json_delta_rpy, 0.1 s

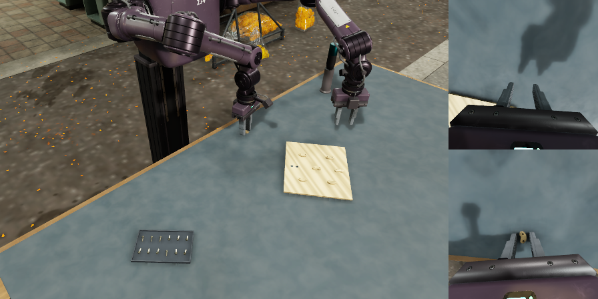R 359 39 13, 0 0 -100, 22 -98 0, 25. L 601 287 55, 0 0 -100, 67 74 0, 40. Base. Camera 1074 -717 772, -57 52 -64, 68 74 -1

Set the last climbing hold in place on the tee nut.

{"right": {"position": {"x": -0.2, "y": 0.4, "z": 0.1}, "grip": 0.21}}
